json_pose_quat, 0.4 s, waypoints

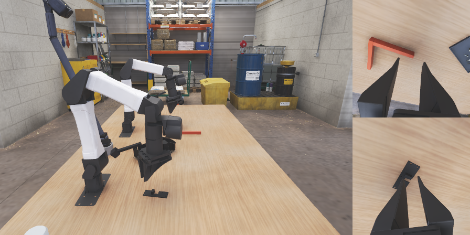R 256 -345 76, -1 7 -100, -53 84 7, 23. L 332 346 122, 21 2 -98, -16 99 -2, 40. Camera 368 -1014 498, 0 96 -30, 100 -1 -1
{"right": {"position": [0.256, -0.345, 0.076], "rotation": [0.007, -0.276, 0.960, 0.037], "gripper": 0.023}, "left": {"position": [0.332, 0.346, 0.122], "rotation": [0.108, -0.080, 0.991, 0.001], "gripper": 0.040}}

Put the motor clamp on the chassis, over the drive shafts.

{"right": {"position": [0.269, -0.346, 0.068], "rotation": [0.008, -0.474, 0.880, 0.019]}, "left": {"rotation": [0.107, -0.080, 0.991, 0.002]}}
